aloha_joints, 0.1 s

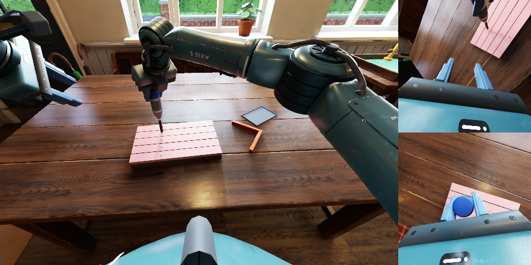R joints 100 -7 -89 57 -95 68 -151, 580 150 197, 40 30 -87, 61 -79 0, 34. L joints 94 76 -63 124 -97 83 -22, 452 298 278, 63 -11 -76, -74 -38 -56, 48. Torso joints 277. Base. Head 0 42. Camera 112 0 452, 74 0 -67, 0 -100 0
[1.634, 1.328, -1.098, 2.171, -1.687, 1.454, -0.376, 0.44, 1.750, -0.118, -1.560, 0.997, -1.664, 1.193, -2.636, 0.31, 0.277, 0.000, 0.000, 0.000, 0.000, 0.732]

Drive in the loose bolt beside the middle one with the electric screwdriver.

[1.634, 1.327, -1.099, 2.169, -1.687, 1.454, -0.377, 0.44, 1.743, -0.119, -1.563, 0.995, -1.664, 1.189, -2.637, 0.19, 0.277, 0.000, 0.000, 0.000, 0.000, 0.735]
